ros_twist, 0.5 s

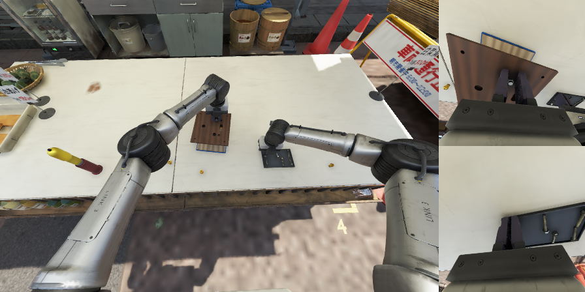R 521 -243 19, 0 0 -100, -7 -100 0, 4. L 662 -7 119, 0 2 -100, 1 -100 -2, 17. Base. Head -2 63. Camera 223 -3 674, 45 -2 -89, -4 -100 0

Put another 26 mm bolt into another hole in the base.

right_twist: {linear: {x: 0.013, y: 0.046, z: 0.092}, angular: {x: 0.27, y: 0.06, z: -0.50}}
right_gripper: {position: 0.004}
left_twist: {linear: {x: -0.056, y: -0.018, z: 0.072}, angular: {x: -0.33, y: -0.19, z: 0.10}}
left_gripper: {position: 0.020}
cmd_vel: {linear: {x: 0.000, y: 0.000}, angular: {z: 0.000}}
head: {pan: 0.00, tilt: 0.00}
